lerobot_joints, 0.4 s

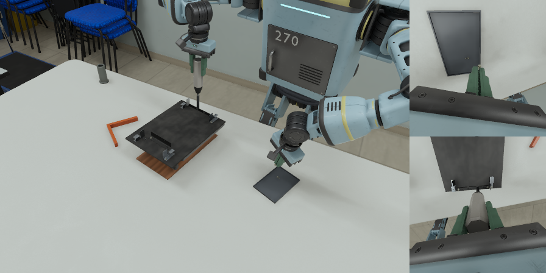R joints 97 61 -80 129 -91 95 57, 356 -256 271, 0 0 -100, 18 -98 0, 33. L joints 101 33 -122 104 -86 52 43, 381 136 73, -16 -18 -97, -36 -90 22, 2. Torso joints 491. Base. Camera 1107 371 826, -59 -46 -67, -63 77 3
{"right_j1.pos": 96.9, "right_j2.pos": 61.0, "right_j3.pos": -80.5, "right_j4.pos": 129.2, "right_j5.pos": -90.5, "right_j6.pos": 94.6, "right_j7.pos": 57.4, "right_grip.pos": 30, "left_j1.pos": 101.5, "left_j2.pos": 33.3, "left_j3.pos": -122.4, "left_j4.pos": 103.8, "left_j5.pos": -86.3, "left_j6.pos": 51.7, "left_j7.pos": 43.2, "left_grip.pos": 1, "t1.pos": 490.6, "forward.pos": 0.0, "left.pos": 0.0, "turn_left.pos": 0.0}

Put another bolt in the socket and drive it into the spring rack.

{"right_j1.pos": 96.5, "right_j2.pos": 60.5, "right_j3.pos": -81.0, "right_j4.pos": 129.0, "right_j5.pos": -91.5, "right_j6.pos": 94.6, "right_j7.pos": 57.6, "right_grip.pos": 1, "left_j1.pos": 80.9, "left_j2.pos": 39.5, "left_j3.pos": -92.9, "left_j4.pos": 95.0, "left_j5.pos": -78.4, "left_j6.pos": 57.2, "left_j7.pos": -8.2, "left_grip.pos": 0, "t1.pos": 490.7, "forward.pos": 0.0, "left.pos": -0.1, "turn_left.pos": 0.0}
